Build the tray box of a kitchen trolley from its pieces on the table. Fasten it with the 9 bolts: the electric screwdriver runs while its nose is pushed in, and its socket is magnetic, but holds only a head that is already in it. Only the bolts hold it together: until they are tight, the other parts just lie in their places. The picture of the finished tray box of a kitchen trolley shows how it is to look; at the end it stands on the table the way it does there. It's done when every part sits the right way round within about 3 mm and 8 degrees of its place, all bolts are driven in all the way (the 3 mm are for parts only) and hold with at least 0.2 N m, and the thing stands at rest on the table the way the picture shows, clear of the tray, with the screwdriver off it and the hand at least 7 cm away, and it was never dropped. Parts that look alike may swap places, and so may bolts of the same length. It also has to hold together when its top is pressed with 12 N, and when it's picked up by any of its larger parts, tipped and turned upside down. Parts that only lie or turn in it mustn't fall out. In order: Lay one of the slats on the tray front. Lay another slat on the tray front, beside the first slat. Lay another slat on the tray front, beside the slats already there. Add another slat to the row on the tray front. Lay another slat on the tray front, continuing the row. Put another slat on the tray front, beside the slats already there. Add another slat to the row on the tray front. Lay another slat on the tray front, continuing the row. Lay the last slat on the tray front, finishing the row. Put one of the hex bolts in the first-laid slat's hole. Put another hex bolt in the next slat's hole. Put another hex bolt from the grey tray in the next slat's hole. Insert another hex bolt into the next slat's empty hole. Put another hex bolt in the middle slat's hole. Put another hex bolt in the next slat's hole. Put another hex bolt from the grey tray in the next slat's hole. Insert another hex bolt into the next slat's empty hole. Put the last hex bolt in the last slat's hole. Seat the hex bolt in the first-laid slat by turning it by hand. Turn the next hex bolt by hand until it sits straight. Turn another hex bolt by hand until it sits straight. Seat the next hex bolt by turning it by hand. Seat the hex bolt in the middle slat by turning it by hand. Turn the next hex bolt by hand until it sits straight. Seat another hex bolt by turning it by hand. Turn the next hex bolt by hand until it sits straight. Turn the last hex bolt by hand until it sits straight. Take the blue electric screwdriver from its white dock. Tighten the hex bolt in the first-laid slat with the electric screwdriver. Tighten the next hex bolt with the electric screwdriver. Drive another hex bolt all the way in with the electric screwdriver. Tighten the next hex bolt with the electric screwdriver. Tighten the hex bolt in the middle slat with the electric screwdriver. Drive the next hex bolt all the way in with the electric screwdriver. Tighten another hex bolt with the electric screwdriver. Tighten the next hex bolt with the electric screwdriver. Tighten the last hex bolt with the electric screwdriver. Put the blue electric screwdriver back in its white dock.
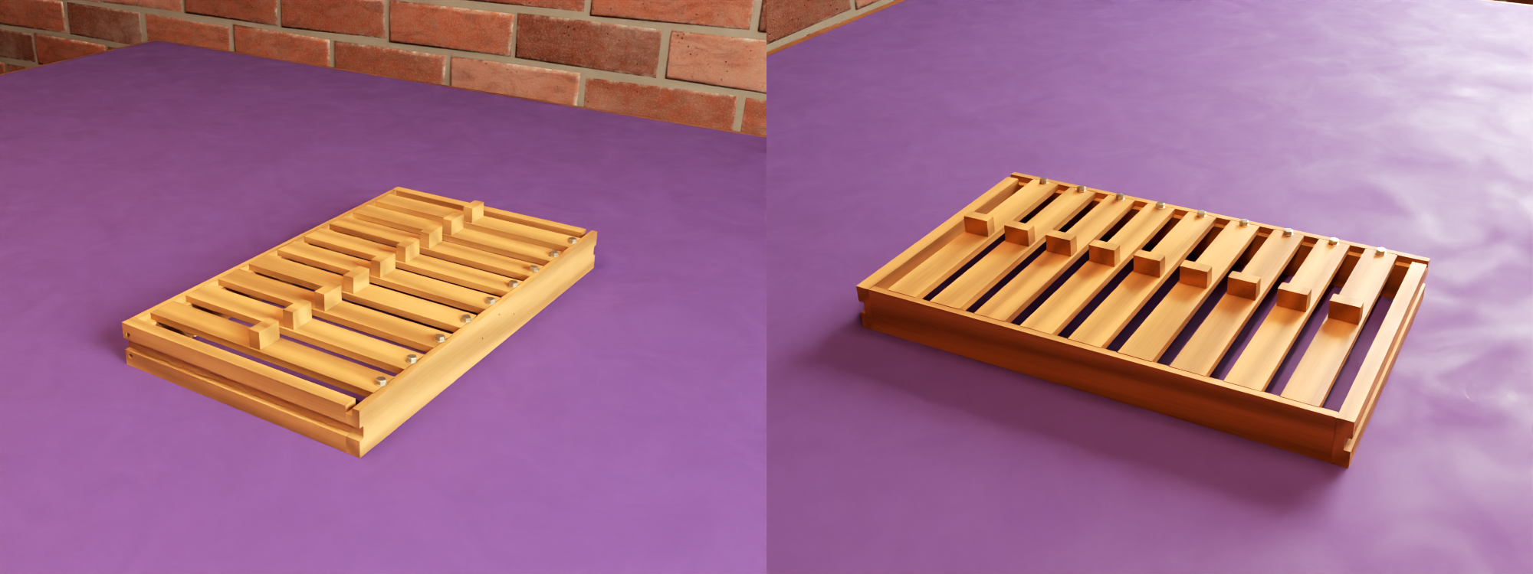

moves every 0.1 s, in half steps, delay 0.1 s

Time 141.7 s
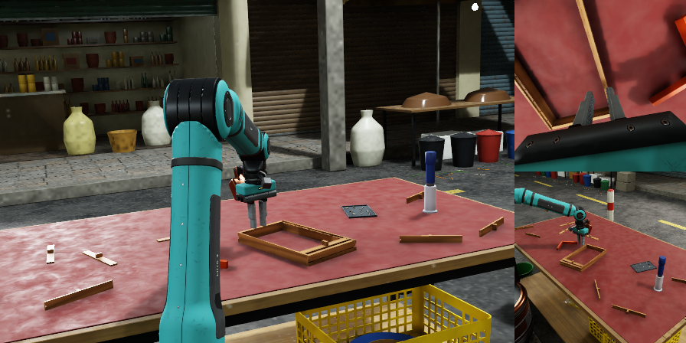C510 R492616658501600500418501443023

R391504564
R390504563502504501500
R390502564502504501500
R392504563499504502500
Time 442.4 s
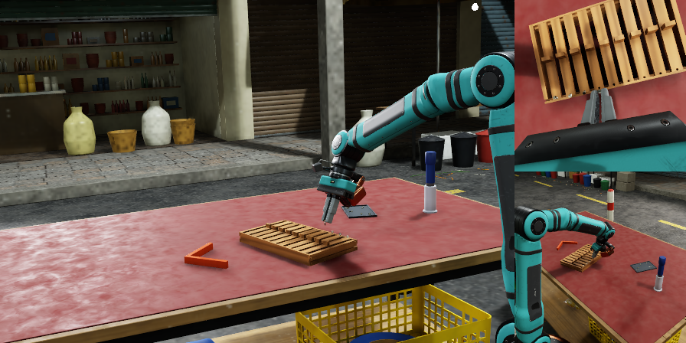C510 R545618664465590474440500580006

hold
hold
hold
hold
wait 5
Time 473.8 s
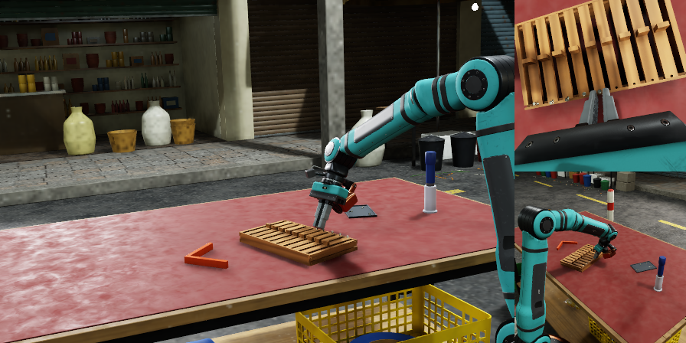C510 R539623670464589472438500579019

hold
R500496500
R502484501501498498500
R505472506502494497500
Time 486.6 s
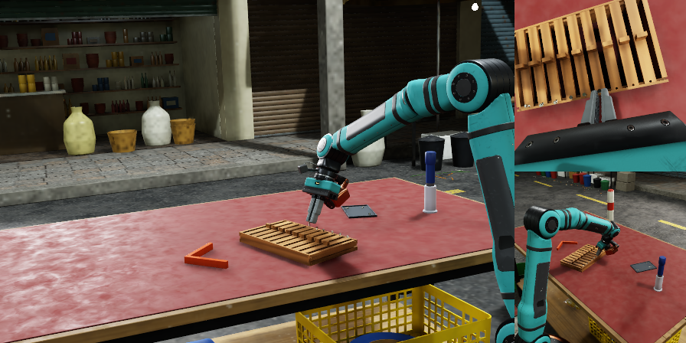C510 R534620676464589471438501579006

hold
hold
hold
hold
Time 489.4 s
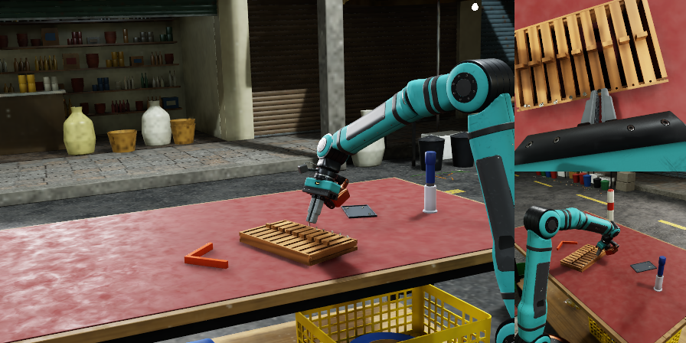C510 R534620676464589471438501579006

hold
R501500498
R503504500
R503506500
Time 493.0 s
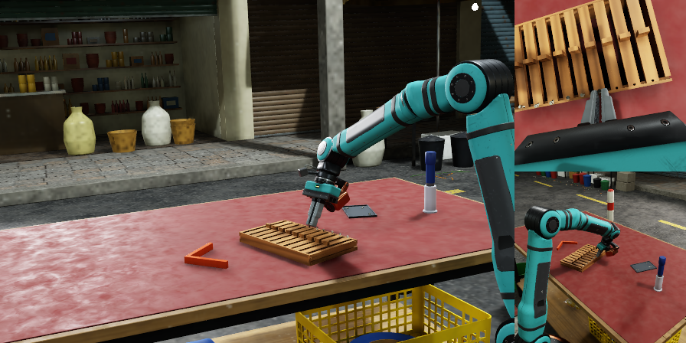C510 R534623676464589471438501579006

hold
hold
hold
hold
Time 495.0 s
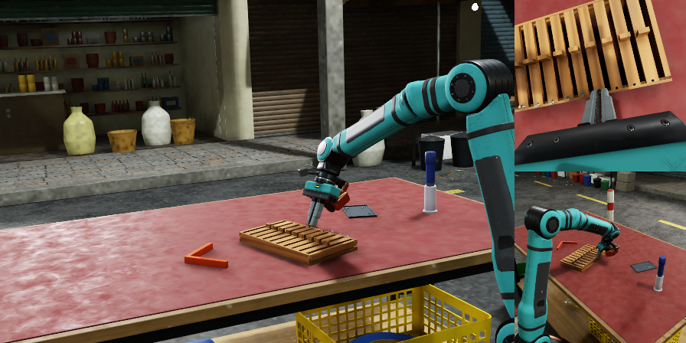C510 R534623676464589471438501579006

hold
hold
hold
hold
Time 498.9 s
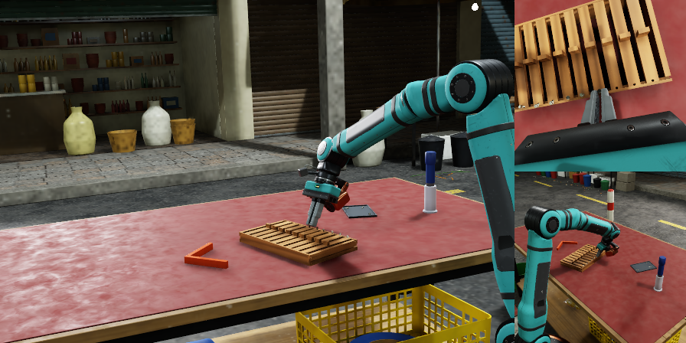C510 R534623676464589471438501579006

hold
R503486502
R508472509499498502500
R525466533498494503500
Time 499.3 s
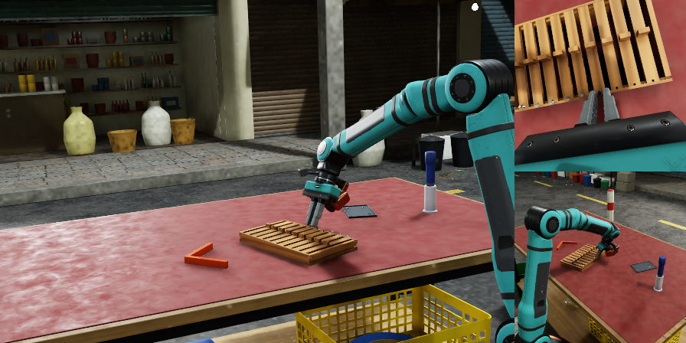C510 R534622676464589471438501579012

R544474558495490506500
R560488582494484508500
R568498593492482509500
R573502599491480511500
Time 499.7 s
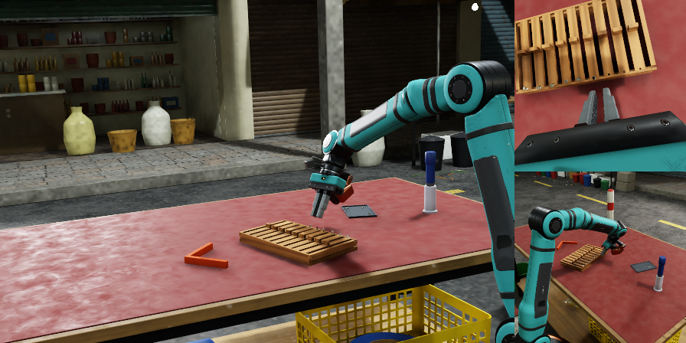C510 R541618685463587467434501575012

R575506601490480510500
R578506603490480510500
R578506603490482510500
R577504605491482508500
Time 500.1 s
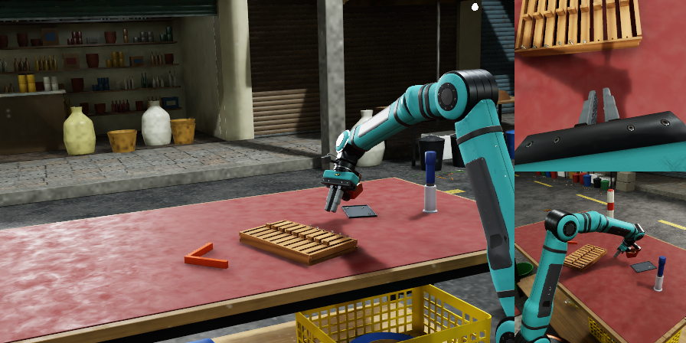C510 R554619703462582457425500566012

R576504603490480506500
R575504604489480506500
R575504604488480507500
R574506604488480508500
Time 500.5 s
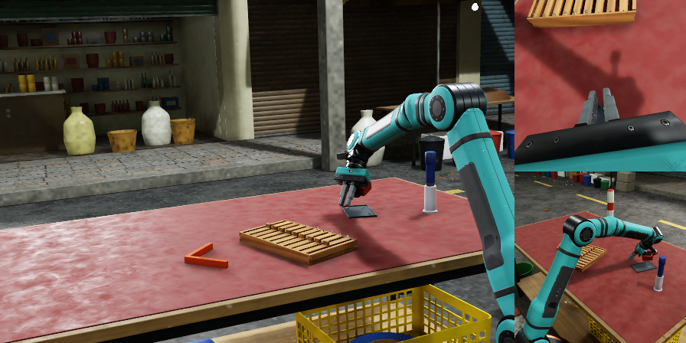C510 R568620722464577448418500557012

R573508601488480508500
R568512592490482506500
R561514580491484505500
R543520556493490504500
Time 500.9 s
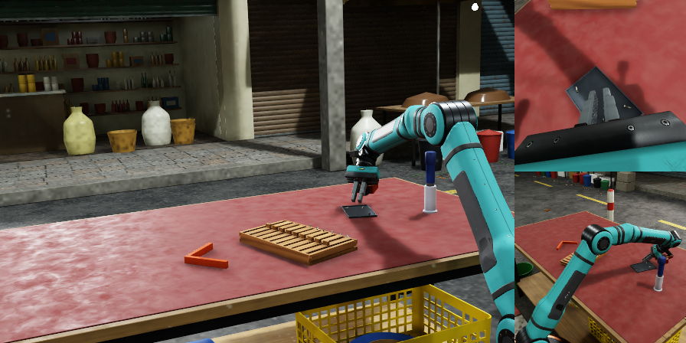C510 R581622741467572439412499547012

R524526530496494502500
R507520510
hold
hold
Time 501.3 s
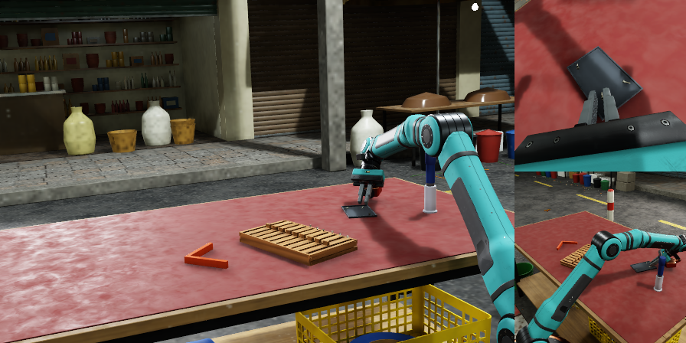C510 R587626749469569435409499542012

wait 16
R501498497
R498500496
R498504496
R498506496
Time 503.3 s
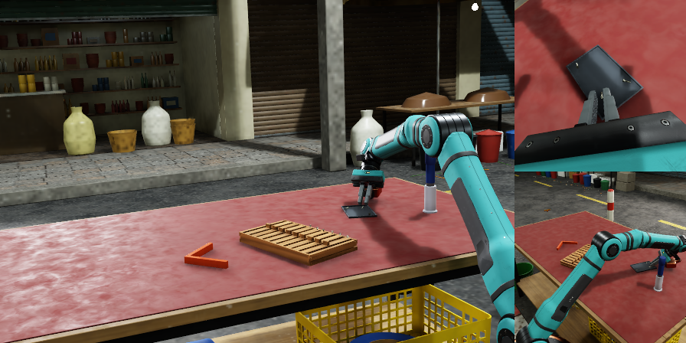C510 R587627749469569435409499542012

R498506496
R499506498
R499504498
R499504498
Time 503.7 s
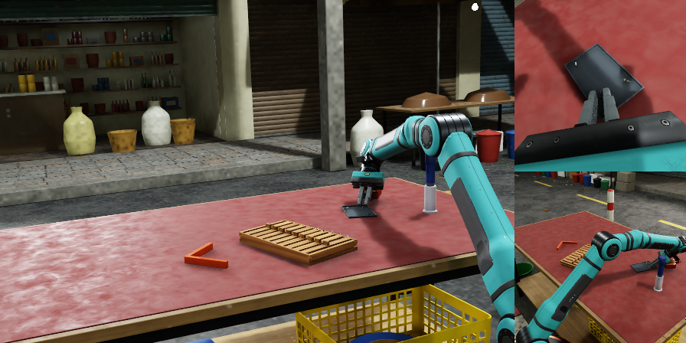C510 R587628749469569435409499542012

R499502498
R498504496
R499498498
hold
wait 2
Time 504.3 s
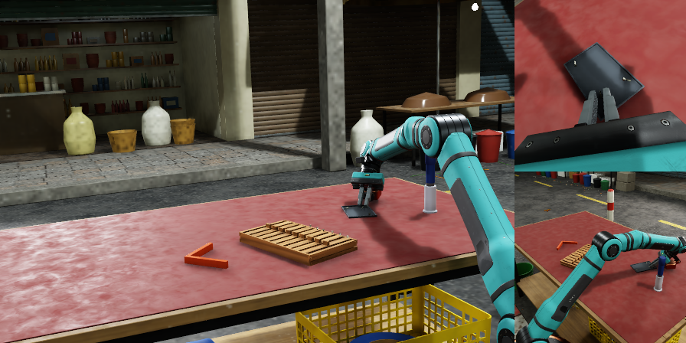C510 R587629749469569435409499542012

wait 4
R498498496500500500494
hold
hold
hold
R501498497500500500497
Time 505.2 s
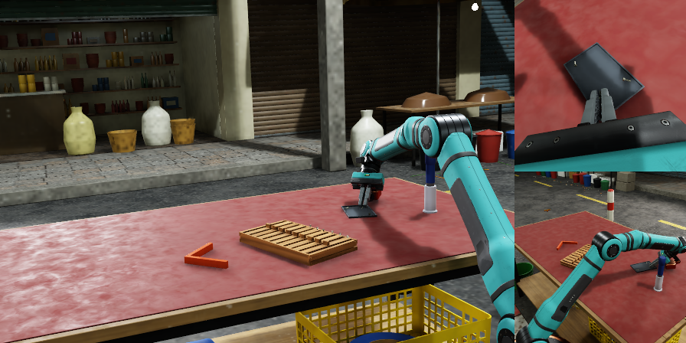C510 R587629749469569435409499542006

hold
hold
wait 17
R498490496502498499500
R496476495502496499500
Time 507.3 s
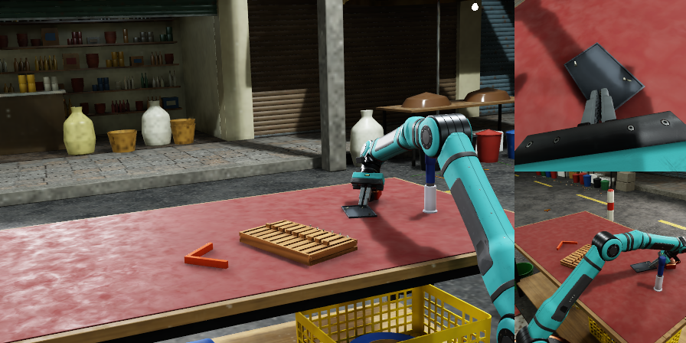C510 R587629749469569435409499542006

R489464485507486497500
R475460470515470493500
R461468454525452492500
R451476443531438493500
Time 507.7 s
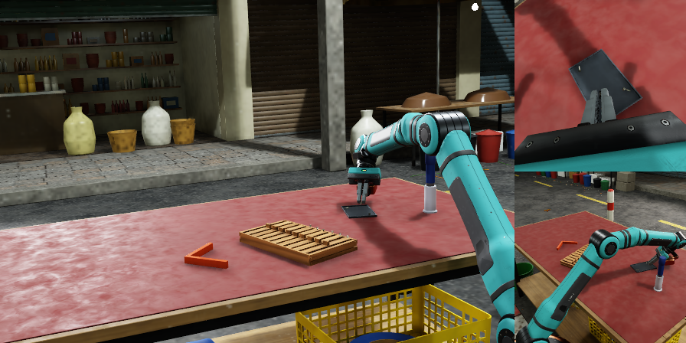C510 R584623746478573435405500531006

R447484438536428496500
R446488434538426499500
R446488433538426504500
R446490435538426508500
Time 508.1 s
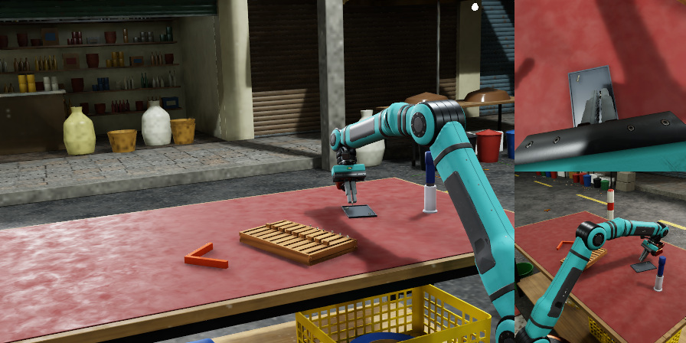C510 R575621735505586450401499488006

R447488434536426512500
R445488433537426517500
R446488433534428521500
R446488434531428523500
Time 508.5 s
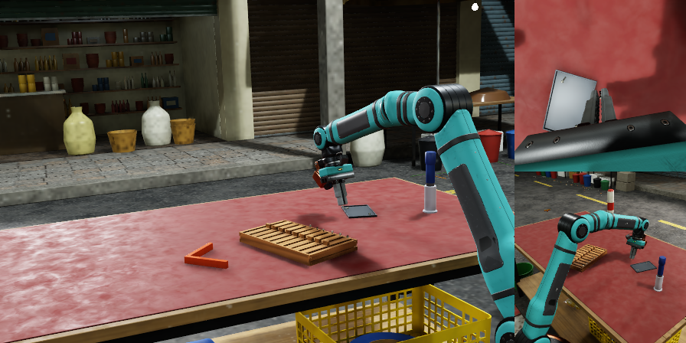C510 R565620723515596476417499445006

R445490434527428528500
R446490435524426530500
R444490434521426534500
R445490435516428535500
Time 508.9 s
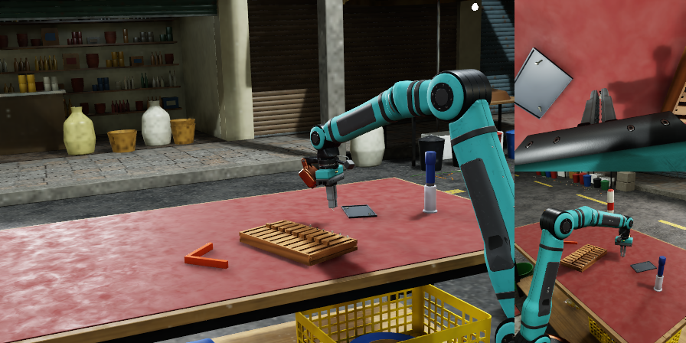C510 R555619712504600497450500413006

R444492434512428537500
R444492435506428538500
R445490435502428541500
R446488434497428541500
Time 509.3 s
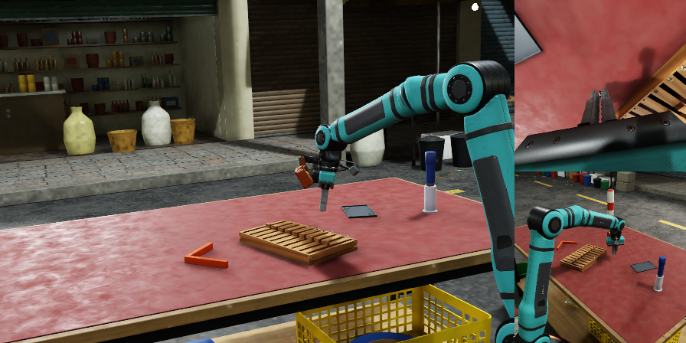C510 R545618700482598501493500400006

R445490434492428540500
R445492434488426539500
R446496437484430535500
R452500443483438530500
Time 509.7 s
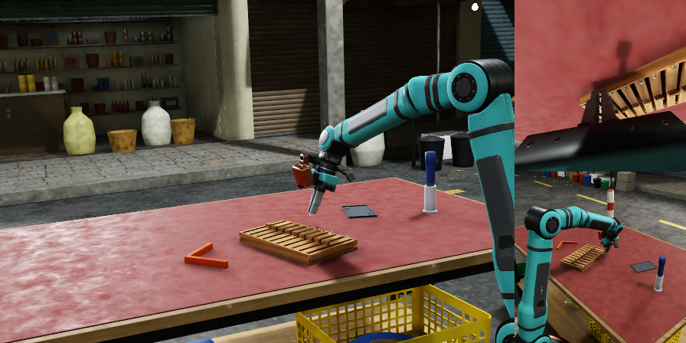C510 R535616688462591485538500408006

R464510459485454522500
R479520476489472514500
R492522487
hold
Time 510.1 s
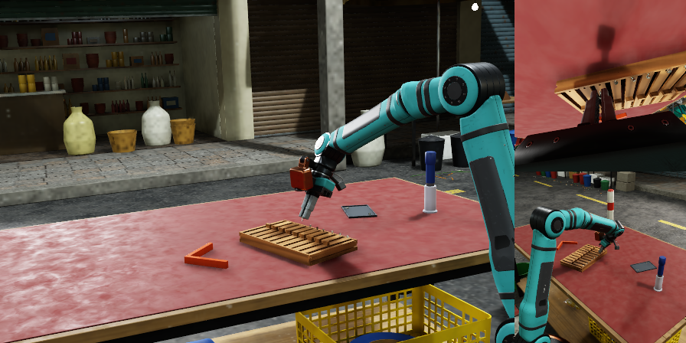C510 R529619682457584467561500421006

R500504497
hold
hold
hold
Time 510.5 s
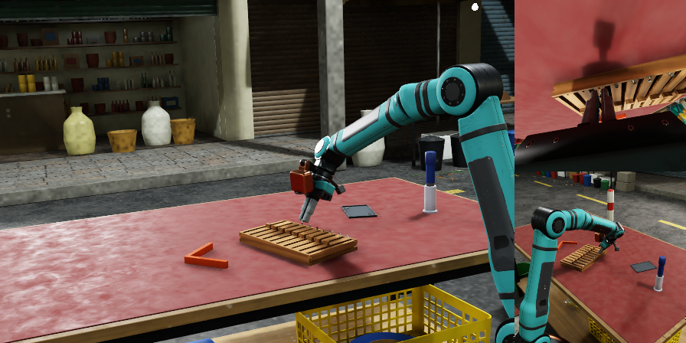C510 R529620681457584466562500421006

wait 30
R503500500
R503502502
R503504502
R504504501
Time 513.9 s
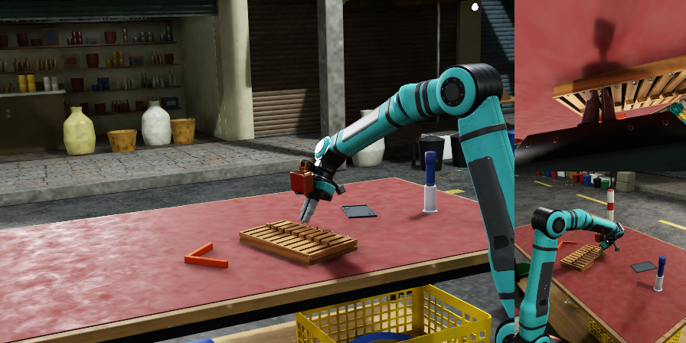C510 R529621682457584466562500421006

R503504500
R501502498
R500504500
hold
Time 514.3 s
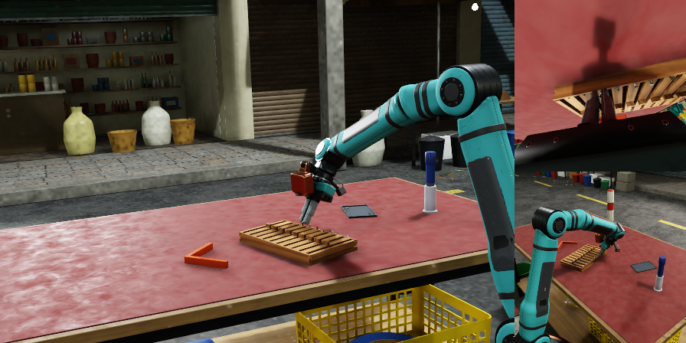C510 R530622682457584466562500421006

R501502498
hold
hold
hold
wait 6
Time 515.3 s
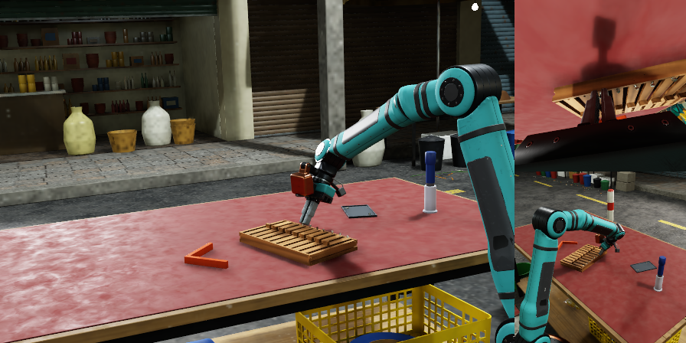C510 R529623682457584466562500421006

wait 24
R501498498500500500507
hold
hold
R502486501
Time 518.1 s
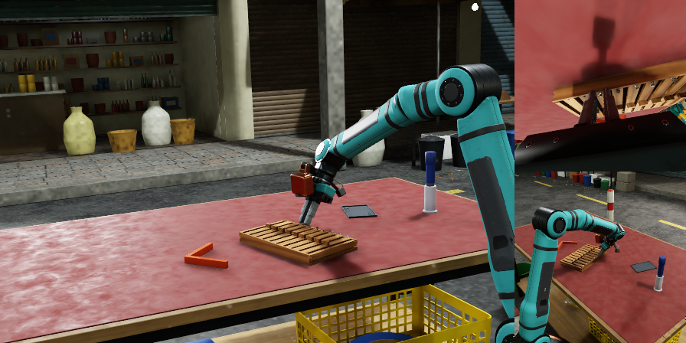C510 R529623682457584466562500421013

R503474505500504500500
R516468522498516503500
R530474543498530506503
R546486569496544509500
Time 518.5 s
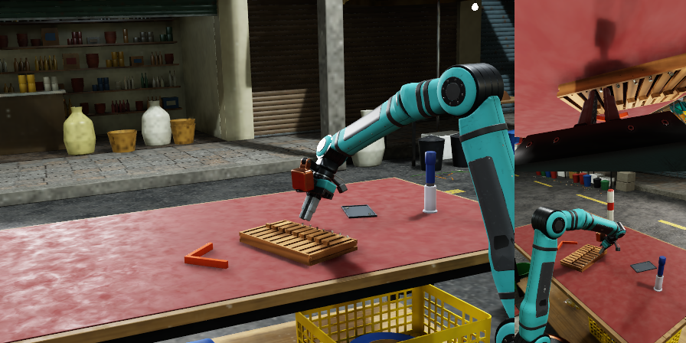C510 R531619684455583468557500418014

R557494585495556511496
R564502598495564513500
R567504600496566514500
R567506602499568515500
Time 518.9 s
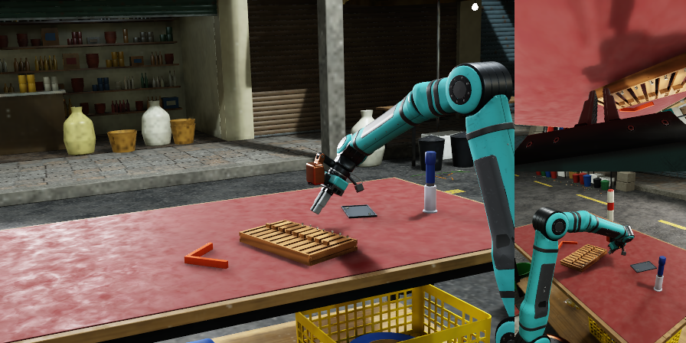C510 R541618700441579483526499403012

R566506602501568515500
R567506604502568514500
R567506604504568514500
R566504604505568514500
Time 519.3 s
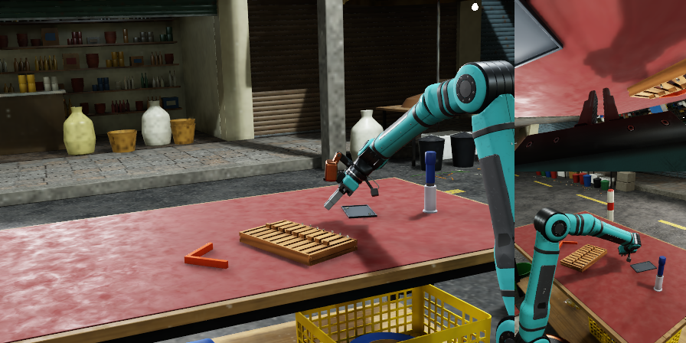C510 R553620719432573509485499401012

R568504603507568513500
R565504601510568512500
R566504598511568510500
R558508587509560509500
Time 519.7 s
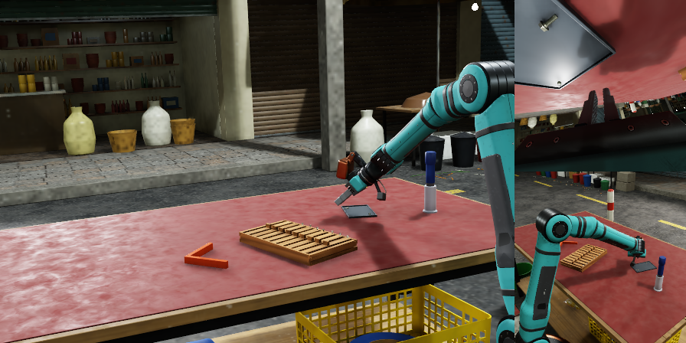C510 R565621737437567539446499416012

R550512575507552507500
R533520551505534503500
R518526527504520501500
R506522508
